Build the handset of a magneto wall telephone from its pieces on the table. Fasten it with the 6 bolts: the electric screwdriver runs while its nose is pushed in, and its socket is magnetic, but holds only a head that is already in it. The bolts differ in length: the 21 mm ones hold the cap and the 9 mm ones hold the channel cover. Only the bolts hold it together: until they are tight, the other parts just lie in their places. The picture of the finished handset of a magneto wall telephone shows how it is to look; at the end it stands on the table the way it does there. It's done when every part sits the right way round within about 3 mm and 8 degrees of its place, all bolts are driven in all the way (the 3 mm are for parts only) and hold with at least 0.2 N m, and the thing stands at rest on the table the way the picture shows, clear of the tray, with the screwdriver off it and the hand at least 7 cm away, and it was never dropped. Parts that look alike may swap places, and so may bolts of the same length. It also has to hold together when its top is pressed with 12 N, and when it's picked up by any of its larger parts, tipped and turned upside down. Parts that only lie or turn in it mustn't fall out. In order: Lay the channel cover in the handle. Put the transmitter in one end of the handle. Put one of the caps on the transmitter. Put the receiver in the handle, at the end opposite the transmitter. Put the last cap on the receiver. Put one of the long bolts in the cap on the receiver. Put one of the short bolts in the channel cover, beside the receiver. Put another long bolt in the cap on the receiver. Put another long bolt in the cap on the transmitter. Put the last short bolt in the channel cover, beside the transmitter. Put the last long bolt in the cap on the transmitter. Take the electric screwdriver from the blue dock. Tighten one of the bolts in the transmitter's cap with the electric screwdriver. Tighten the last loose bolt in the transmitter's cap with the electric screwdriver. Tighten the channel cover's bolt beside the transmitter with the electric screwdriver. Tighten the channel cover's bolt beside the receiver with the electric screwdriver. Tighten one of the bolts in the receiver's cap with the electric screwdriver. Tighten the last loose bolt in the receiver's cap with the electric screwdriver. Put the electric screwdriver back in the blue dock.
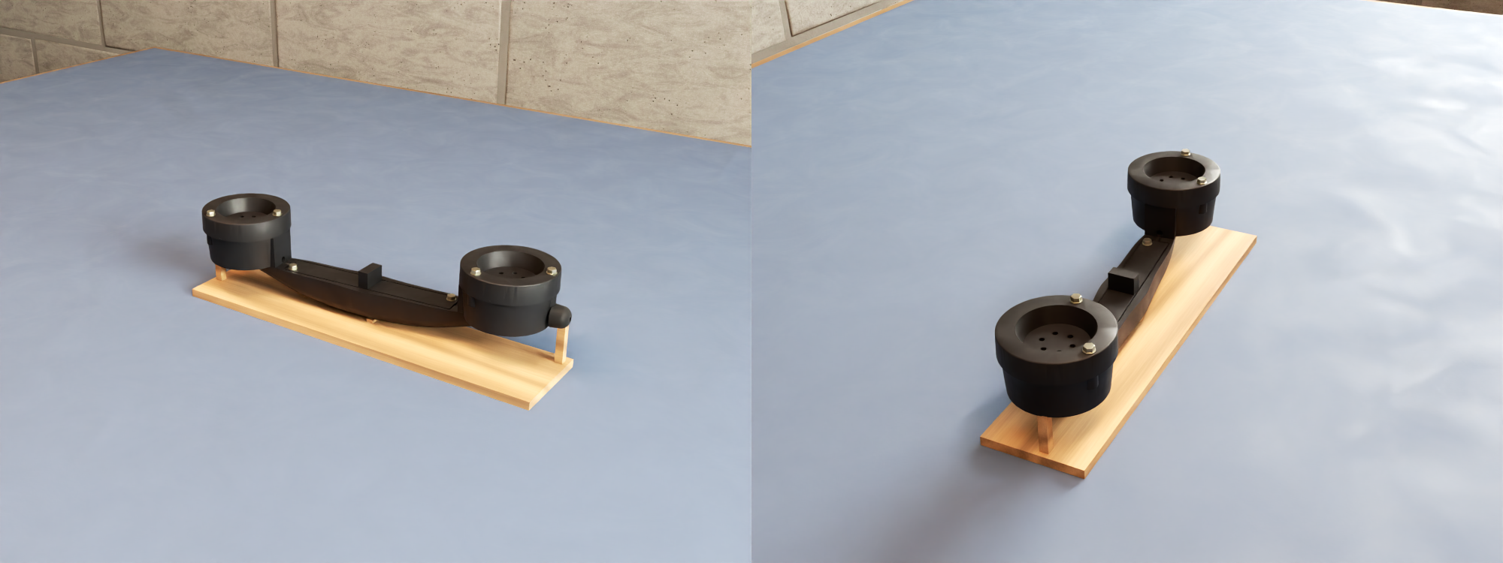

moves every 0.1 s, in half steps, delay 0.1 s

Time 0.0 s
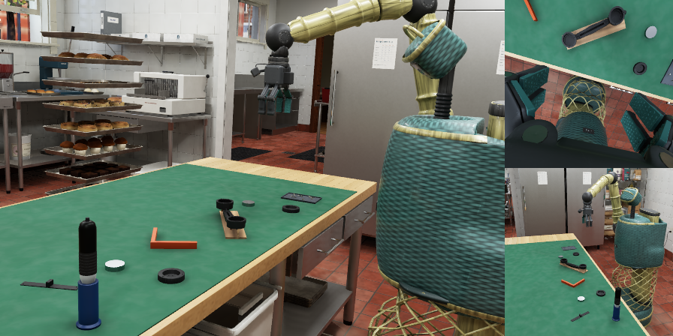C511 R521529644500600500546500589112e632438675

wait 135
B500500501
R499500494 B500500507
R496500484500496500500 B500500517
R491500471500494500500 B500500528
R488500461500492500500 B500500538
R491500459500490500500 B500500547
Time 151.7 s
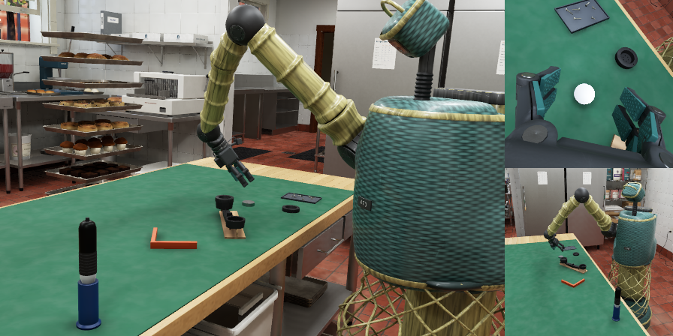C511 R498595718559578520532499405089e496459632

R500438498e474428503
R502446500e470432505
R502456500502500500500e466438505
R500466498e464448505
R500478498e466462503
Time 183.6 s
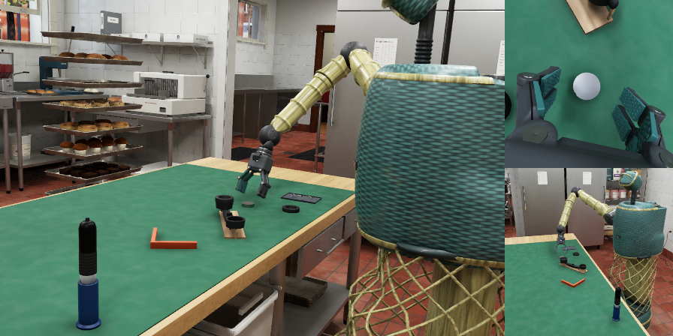C511 R505611719473590466421499562089e602477772

hold
hold
R500500500
hold
hold
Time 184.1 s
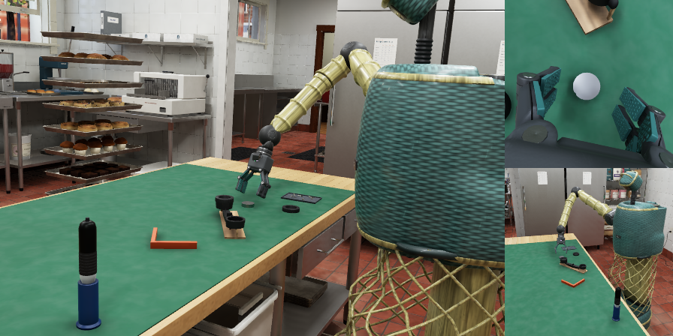C511 R505611719473590466421499562089e602477772

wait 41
R500500500500500500497
R500500500502500498500
R500498498505498495489
R497498495512494491500
R496498491518490488494
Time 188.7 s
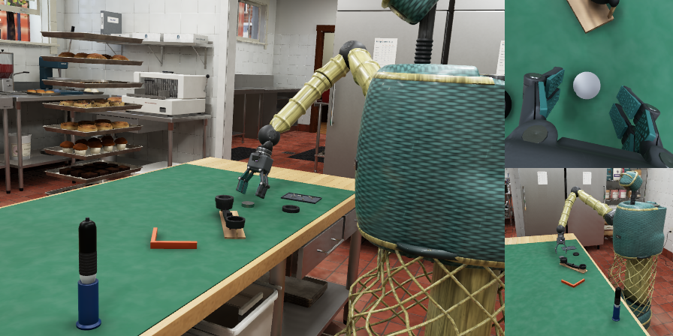C511 R505611719476592468420500561077e597473769

R495500489523488484500
R496498491525488484500
R495498489525488484500
R495498489525488484500
R496502491523490484500
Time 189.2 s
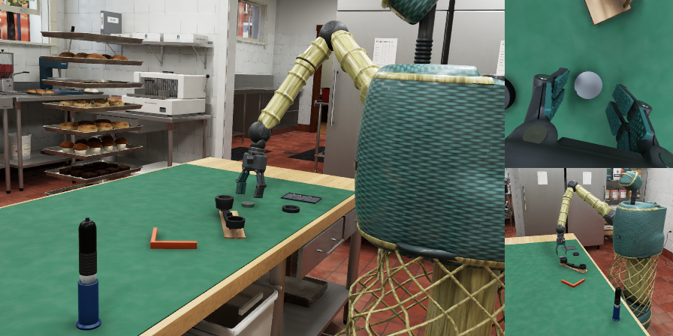C511 R504611716492599488414499551069e570455750

R496506493520492489500
R497514495513494493500
R499520496
R502524500
R502524502
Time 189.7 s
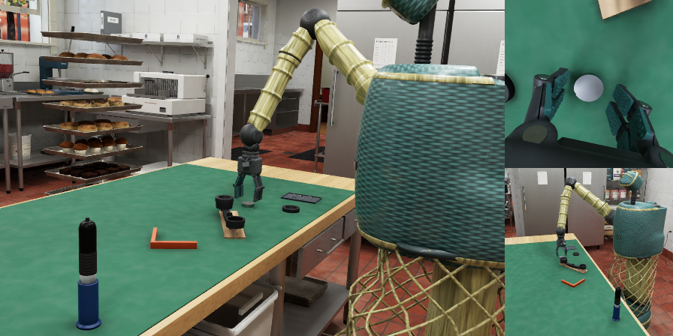C511 R503615715500600500411500546069e555452738

R500518500
R500512498
R502506500
hold
hold
